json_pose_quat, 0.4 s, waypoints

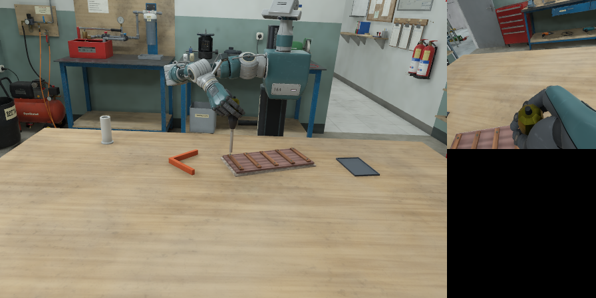R 535 -222 188, -1 73 -68, 100 -1 -3, 0, tips 15 40 122, 24 48 123, 6 50 123, -10 44 55, -22 42 51. Base. Camera 1684 -306 527, -92 2 -38, 1 100 4
{"arm": {"position": [0.535, -0.222, 0.188], "rotation": [0.292, -0.656, -0.639, -0.275], "gripper": 0.000, "thumb": [0.015, 0.040, 0.122], "index": [0.024, 0.048, 0.123], "middle": [0.006, 0.050, 0.123], "ring": [-0.010, 0.044, 0.055], "little": [-0.022, 0.042, 0.051]}, "base": [0.000, 0.000, 0.000]}

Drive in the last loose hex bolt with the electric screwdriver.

{"arm": {"position": [0.529, -0.224, 0.185], "rotation": [0.293, -0.654, -0.642, -0.273], "thumb": [0.016, 0.069, 0.107], "index": [0.021, 0.039, 0.119], "middle": [0.004, 0.035, 0.112], "ring": [-0.010, 0.042, 0.057], "little": [-0.021, 0.041, 0.051]}}
